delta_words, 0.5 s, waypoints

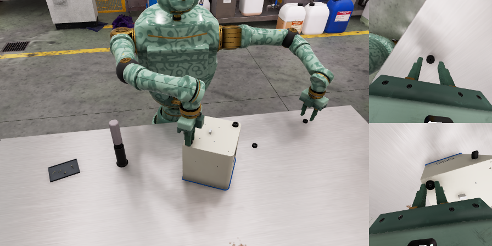R 19 701 710, 0 100 0, 37 0 93, 22. L 585 868 1041, -1 100 0, 62 1 -78, 39. Base. Camera 1667, 0 66 75, 100 0 0

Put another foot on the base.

R right 0 tipaway 0 open 14 L down 18 near 2 tipaway 0 B500499501
